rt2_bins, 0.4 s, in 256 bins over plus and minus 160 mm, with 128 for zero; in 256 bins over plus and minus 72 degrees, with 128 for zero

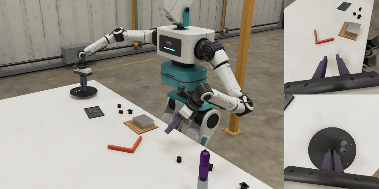R 478 -571 42, 2 -4 -100, 46 -89 4, 8. L 386 331 113, 32 -49 -81, -84 -55 1, 35. Base. Camera 1080 1237 751, -48 -79 -38, -85 52 -2

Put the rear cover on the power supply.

0 118 190 140 128 130 143 254 128 128 128 128 128 128 185 128 128 128
